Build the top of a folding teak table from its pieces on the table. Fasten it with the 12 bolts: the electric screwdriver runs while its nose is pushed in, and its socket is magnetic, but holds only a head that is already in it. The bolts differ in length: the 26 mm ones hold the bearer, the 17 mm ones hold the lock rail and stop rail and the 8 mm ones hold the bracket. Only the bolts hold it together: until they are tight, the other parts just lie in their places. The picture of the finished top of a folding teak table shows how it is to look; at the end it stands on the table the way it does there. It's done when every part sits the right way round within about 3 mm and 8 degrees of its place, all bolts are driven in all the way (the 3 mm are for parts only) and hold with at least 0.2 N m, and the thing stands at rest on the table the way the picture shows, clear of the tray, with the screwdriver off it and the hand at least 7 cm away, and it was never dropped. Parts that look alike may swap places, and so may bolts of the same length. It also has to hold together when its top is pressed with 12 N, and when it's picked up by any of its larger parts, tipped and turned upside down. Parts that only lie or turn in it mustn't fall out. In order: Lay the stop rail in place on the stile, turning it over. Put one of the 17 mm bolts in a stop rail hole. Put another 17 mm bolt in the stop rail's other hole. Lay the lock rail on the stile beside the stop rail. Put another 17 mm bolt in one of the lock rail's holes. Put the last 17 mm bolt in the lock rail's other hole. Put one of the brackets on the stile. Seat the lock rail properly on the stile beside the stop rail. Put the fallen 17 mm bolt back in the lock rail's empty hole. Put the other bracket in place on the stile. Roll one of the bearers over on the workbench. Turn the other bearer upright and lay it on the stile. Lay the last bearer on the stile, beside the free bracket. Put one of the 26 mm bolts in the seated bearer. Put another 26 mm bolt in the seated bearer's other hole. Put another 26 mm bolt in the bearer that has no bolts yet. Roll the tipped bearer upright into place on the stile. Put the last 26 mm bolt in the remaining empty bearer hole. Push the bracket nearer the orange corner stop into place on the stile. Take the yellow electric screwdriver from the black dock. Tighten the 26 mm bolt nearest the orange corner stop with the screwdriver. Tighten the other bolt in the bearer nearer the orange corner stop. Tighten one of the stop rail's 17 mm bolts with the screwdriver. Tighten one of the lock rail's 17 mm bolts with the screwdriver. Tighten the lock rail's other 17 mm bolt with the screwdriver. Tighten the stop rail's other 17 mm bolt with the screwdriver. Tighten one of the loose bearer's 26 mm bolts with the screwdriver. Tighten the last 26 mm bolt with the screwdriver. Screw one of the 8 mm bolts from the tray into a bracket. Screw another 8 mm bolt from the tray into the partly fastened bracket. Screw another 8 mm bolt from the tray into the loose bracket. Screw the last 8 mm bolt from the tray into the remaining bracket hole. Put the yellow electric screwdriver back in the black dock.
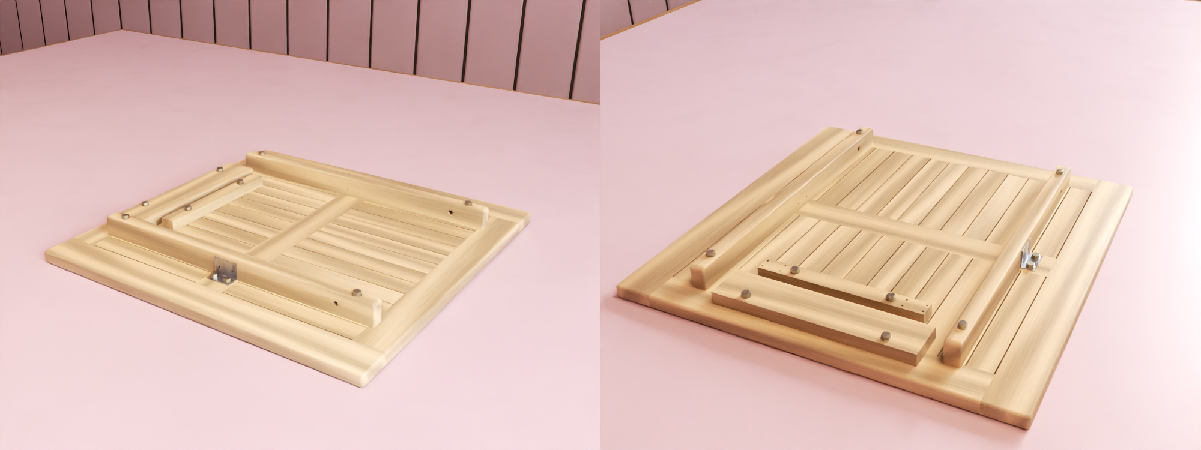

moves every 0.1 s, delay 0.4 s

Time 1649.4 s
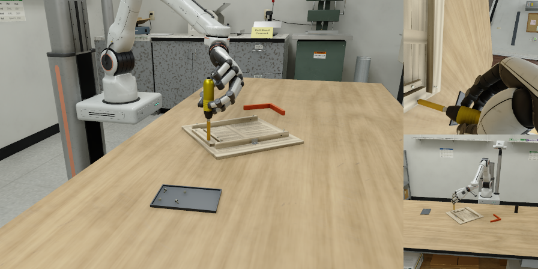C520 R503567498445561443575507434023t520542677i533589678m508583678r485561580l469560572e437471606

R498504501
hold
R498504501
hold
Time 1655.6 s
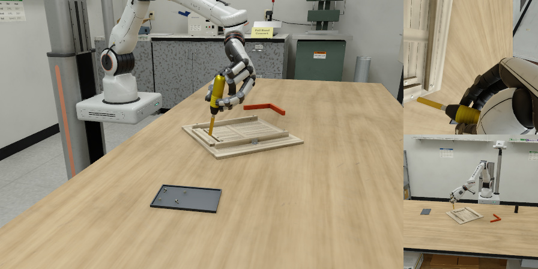C520 R508563493434559453572530437025t523541677i534590679m509584678r486561579l469560572e446478599

hold
hold
hold
hold
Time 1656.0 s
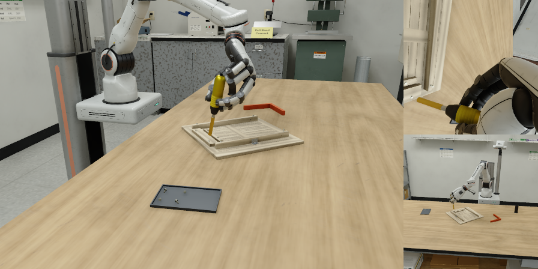C520 R508562493434559454571530437025t523541677i534590679m509584678r486561579l469560572e446478599

Rt499514497
hold
hold
Rt499514496
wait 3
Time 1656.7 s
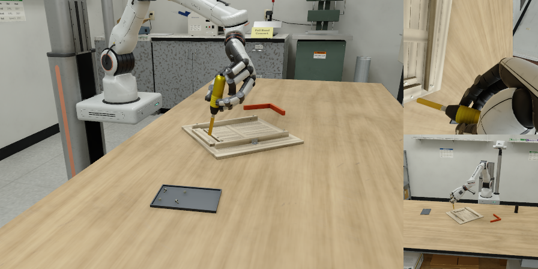C520 R508562493434559454571530437025t522541678i534590679m509585678r486561579l469560572e446478599

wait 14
Rt498514497
hold
hold
Rt499514496
hold
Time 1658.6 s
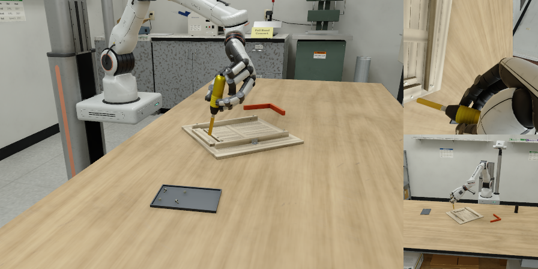C520 R508562493434559454571530437025t522541677i534590679m509584678r486561579l469560572e446478599

hold
hold
hold
hold
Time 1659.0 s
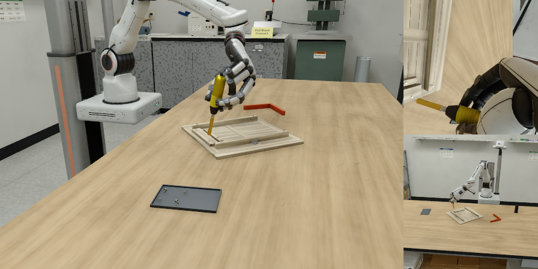C520 R508562493434559454571530437025t521541678i534590679m509584678r486561579l469560572e446478599

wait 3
R500497500498499498500
R502494497494498493500
R504492496490498489500
R505493496489498488500
R504495497492498490500
R502497499496499495500
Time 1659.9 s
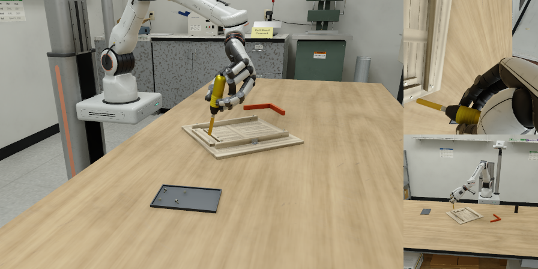C520 R508562493435559453572529437025t522541677i534590679m509584678r486561579l469560572e446478599

hold
hold
hold
hold
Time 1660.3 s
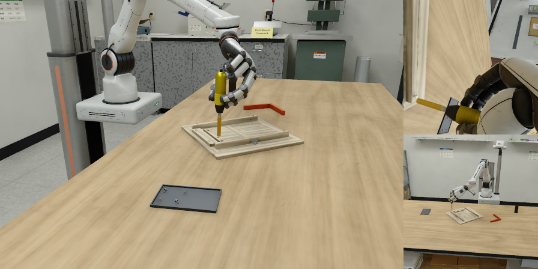C520 R511560491446561443577508436025t522541677i534590679m509584678r486561579l469560572e441474602

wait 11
R499501500500502500500
R500504499500503499500
R500504499500503499500
R500500500500501500500
hold
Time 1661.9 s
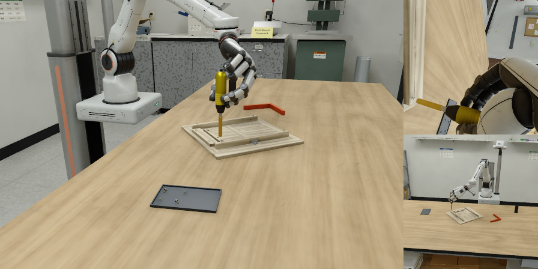C520 R511560490446561442577507436025t522541677i534590679m509584678r486561579l469560572e441474602

hold
hold
hold
hold
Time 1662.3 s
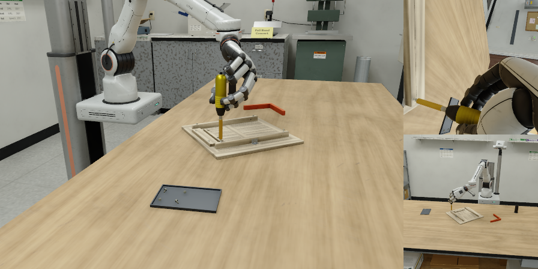C520 R511562490445562444575507434025t522541677i534590679m509584678r486561579l469560572e443475601

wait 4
R499499501t501514497i499493498m499495498
R499500501
R499500501
R500500501
R500501501
R499501502
hold
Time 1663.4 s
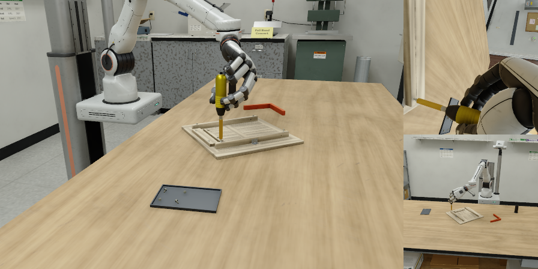C520 R511562490445562444575507434025t522541677i534590679m509584678r486561579l469560572e443475601

R499501501
R499502501
hold
hold
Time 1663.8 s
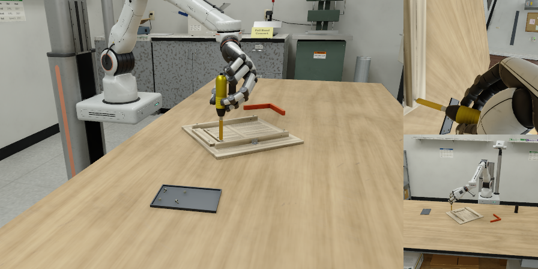C520 R512563490445562444575507434025t522541677i534590679m508584678r486561579l469560572e443475601

hold
hold
hold
Rt501517496i498491498m500493497r500500501l501499501
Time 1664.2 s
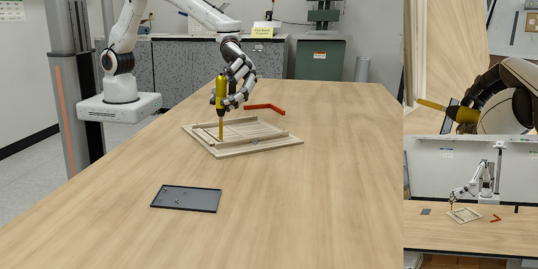C520 R512563490445561444575507434025t521541677i534590678m508584678r486561579l469560572e443475601

R498503500t502528491i498486495m500488494r500499502
Rt504539486i497480494m499483492
R499503501i497480493r499500500
R499504502t504539486m499483492r500500499
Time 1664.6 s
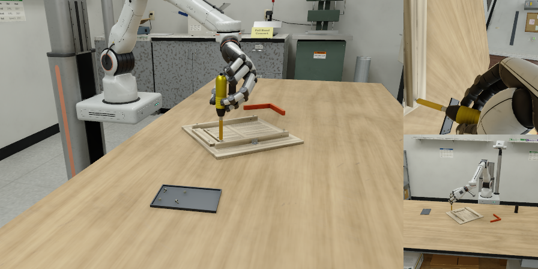C520 R512563490445561444575507434025t521541677i534590678m508584678r486561579l469560572e443475601

Rl500501499
Rm500484492r500500499
R498504501
hold
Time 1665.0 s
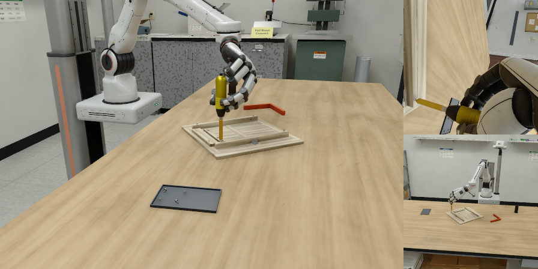C520 R512563490445561443575506434023t521542677i534589678m508583678r486561580l469559573e444476601

R498504500
Rt505539485
R499504501
hold
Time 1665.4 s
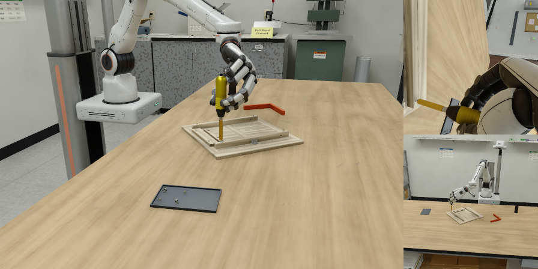C520 R512564490445561443575506434023t520541677i534588678m508583678r486561579l468560572e444476601

hold
R498504501t506539486
hold
hold
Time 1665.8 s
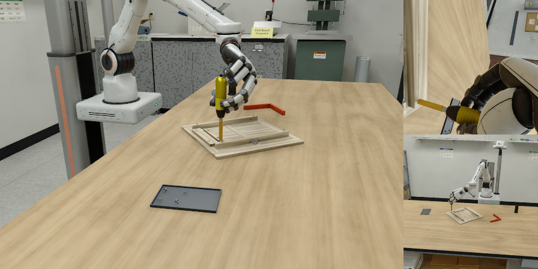C520 R512564490445561443575506434023t520541677i534588678m508583678r486561579l468560572e444476601

R499504501
hold
R498504501
R498504501
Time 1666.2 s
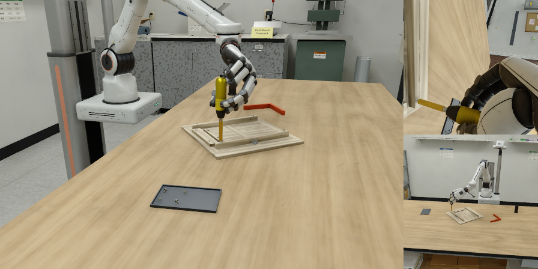C520 R512564490445561443575506434023t520541677i534588678m508583678r486561579l468560572e444476601

hold
hold
hold
hold
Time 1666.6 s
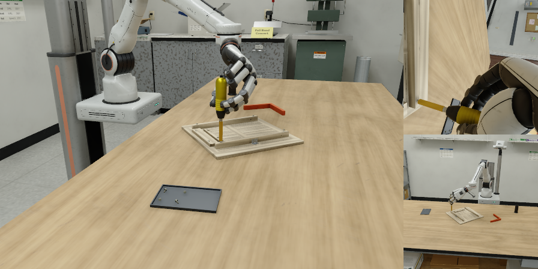C520 R512565490445561443575506434023t520541677i534588678m508583678r486561579l468560572e444476601

hold
hold
R499504501
hold
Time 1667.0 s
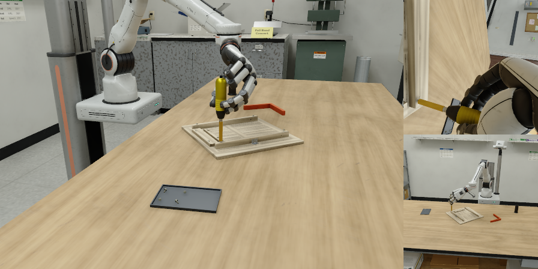C520 R512565490445561443575506434023t521541677i534588678m508583678r486561579l468560572e444476601

R499505501
hold
R498504501
hold
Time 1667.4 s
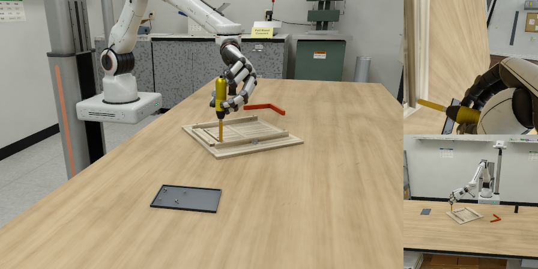C520 R512565490445561443575506434023t520541677i534588678m508583678r486561579l468560572e444476601

hold
R499504501t507540486
R499505501
hold
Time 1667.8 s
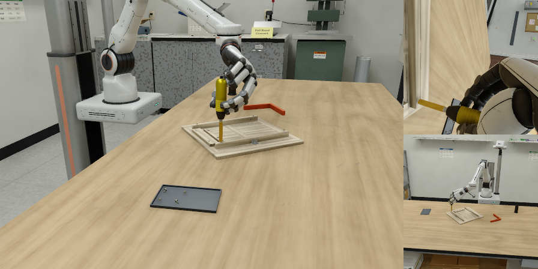C520 R512565490445561443575506434023t520541677i534588678m508583678r486561579l468560572e444476601

hold
Rt507540485
hold
hold
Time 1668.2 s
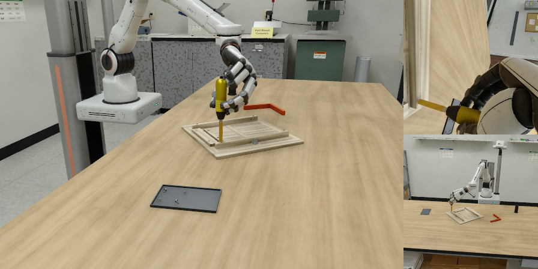C520 R512565490445561443575506434023t521541677i534588678m508583678r486561579l468560572e444476601

hold
hold
hold
hold
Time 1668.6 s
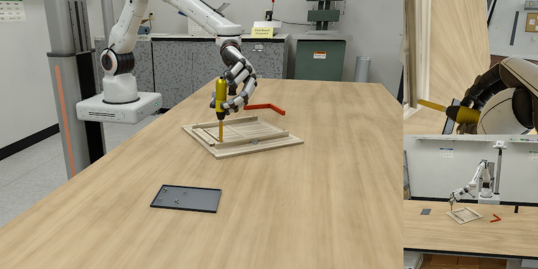C520 R512566490445561443575506434023t521541677i534588678m508583678r486561579l468560572e444476601

R498504501
hold
hold
R499504501
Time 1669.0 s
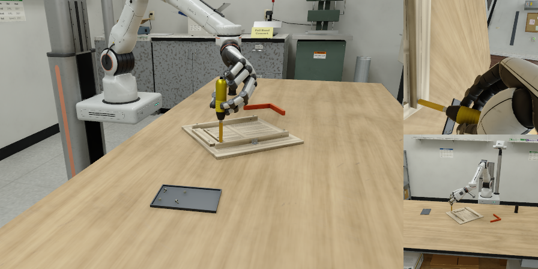C520 R512566490445561443575507434023t521541677i534588678m508583678r486561579l468560572e444476601

hold
R499505501
Rt509540485i497483494m499485493
hold
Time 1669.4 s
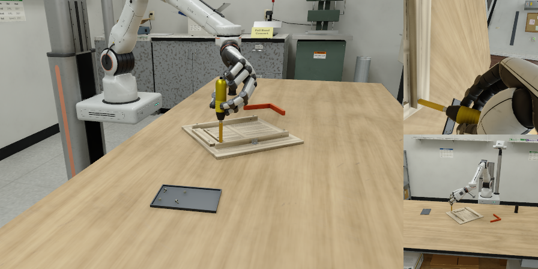C520 R511566490445561443575506434023t521542677i534589678m508583678r486561579l468560572e444476601

Ri497482494
hold
hold
hold
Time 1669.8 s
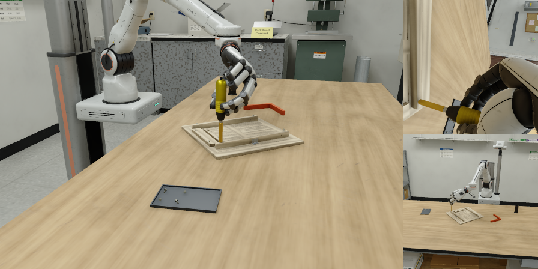C520 R512566490445561443575506434023t520541677i534588678m508583677r486561579l468560572e444476601

Rm500486494
hold
Rt508540485
hold
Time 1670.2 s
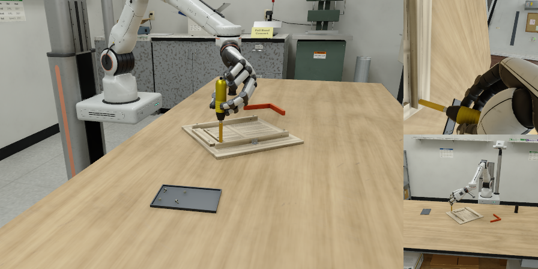C520 R512566490445561443575507434023t520541677i533588678m508583677r486561579l468560572e444476601

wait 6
R498503500t507535488i498484495m500488495
R498501500t507529491i498487496m500491496
R500500500501500501500t506525493i499489497m500493497
R505501500502500505500t506522494i499490498m500494498
R510503499502500509500t505520495i499491498m500495498
R514504498502501513500t504518495i498491498
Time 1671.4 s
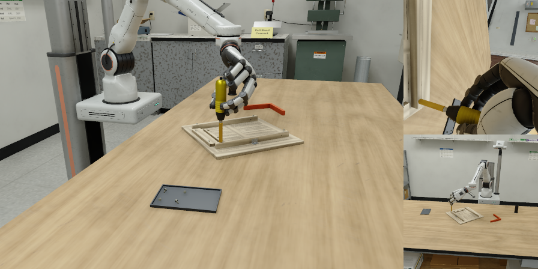C520 R511566490445561444575507434023t521541677i534589678m508583678r486561579l468560572e444476601

R516506497503501514500i498492498m500496498
R516507497503500515500t504517496
R514507498503500514500t504517496i499493498
R512508499503500512500t504516496
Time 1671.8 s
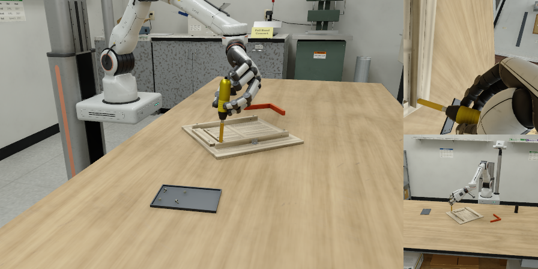C520 R514565490441558445574513434024t522541677i534589679m508583678r486561579l468560572e448479599

R509506499502500509500
R504502500
R501498501t503515496m501497498
R500495501
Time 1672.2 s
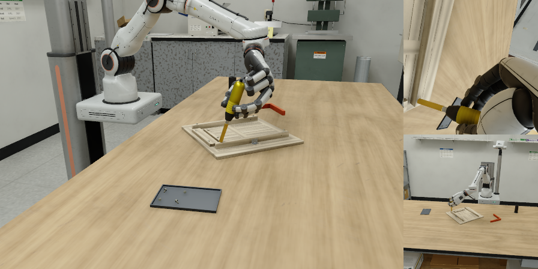C520 R521567488428545448568534435025t522541677i534589679m508584678r486561579l468560572e459490594

R500492501500500498500
R498487501499500495500m500496498
R493483502498500492500t500514497
R488482502498500490500
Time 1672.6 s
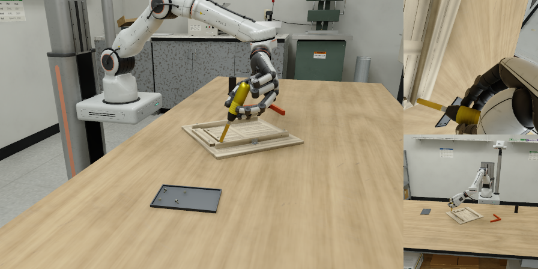C520 R522567488425541448566539435025t522541677i534590679m509584678r486561579l468560572e464495592

R488484502498500490500
R493491502499500494500
hold
hold
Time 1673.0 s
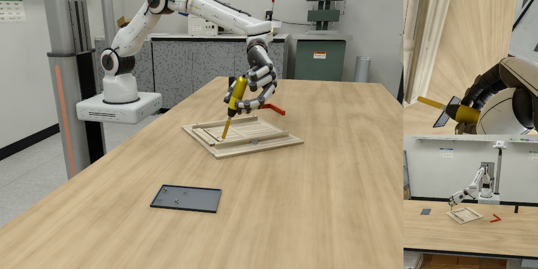C520 R521562488428546447569532435025t524542677i534591679m509584678r486561579l468560572e460490594

Rt499513497
hold
hold
hold
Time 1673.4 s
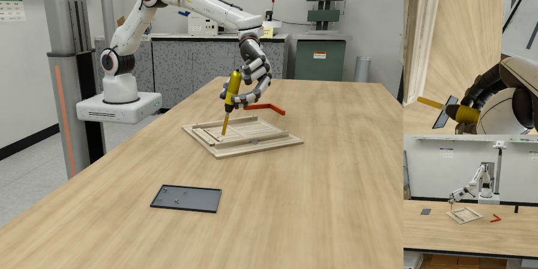C520 R519560489432550447571526435025t524542677i534591679m509584678r486561579l468560572e455484597

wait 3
Ri499492498
R502498502t499514497
R507496505500500499500
R516495510500499498500
R524493514499499496500
R531492518499499495500
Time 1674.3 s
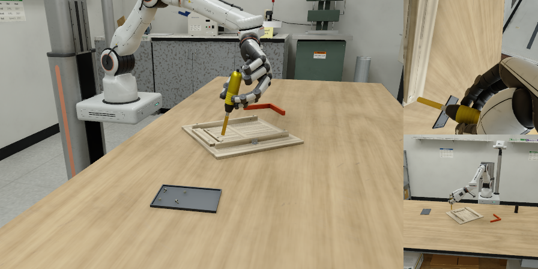C520 R519560489432550447571526434025t523541677i534590679m509584678r486561579l468560572e455485596

R536493521499499495500
R539495522499499494500t499513496
R539497522499499494500
R539499522499499494500
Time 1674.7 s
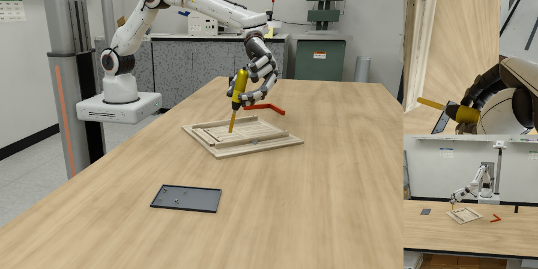C520 R524559492434552446572525435025t523541677i534590679m509585678r486561579l468560572e457486598

R539503521498499494500
R536504519498499495500
R531505516499498495500
R524504513
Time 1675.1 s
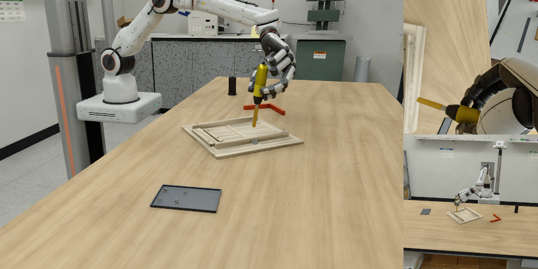C520 R543557501439557445575517435025t523541677i534590679m509585678r486561579l468560572e464491600

R515502508500499497500t498514497
R508500504
hold
hold
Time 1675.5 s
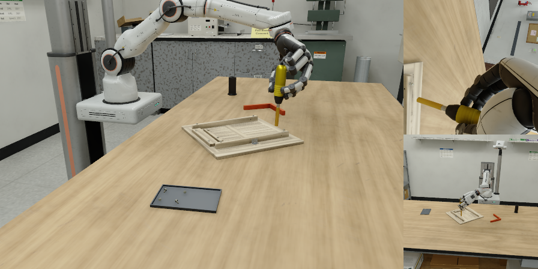C520 R560559510445561443576509436025t523541677i534590679m509584678r486561579l468560572e472499602

hold
hold
R499499501
hold
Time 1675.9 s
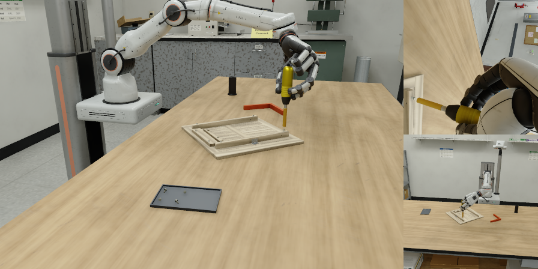C520 R565560512447562442577508437025t522541677i534590679m509585678r486561579l468560572e475502603

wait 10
R499501500499502500500
R500505500499504501500
R500506500499503501500
hold
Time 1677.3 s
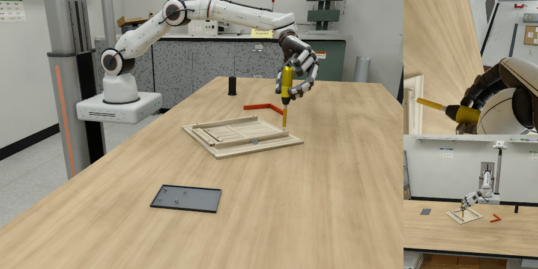C520 R565560512447562442577507437025t522541677i534590679m509585678r486561579l468560572e475502603

hold
hold
hold
hold
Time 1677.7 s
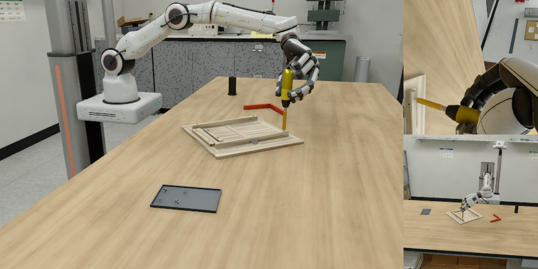C520 R565563512444561444575507434025t522541677i534590679m509585678r486561579l468560572e477505603

R499499500
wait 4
Rt500514497m499494498
R500499501
R500500501
R499501501
hold
R499502501
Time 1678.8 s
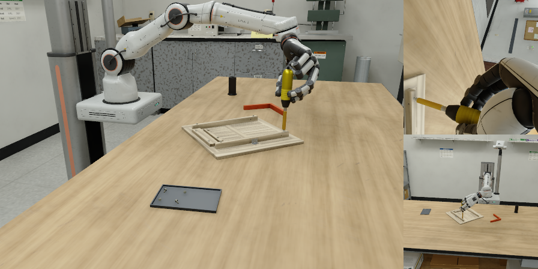C520 R564562512444561443575507434025t522541677i534590679m509584678r486561579l468560572e477505603

R499503500
hold
hold
hold
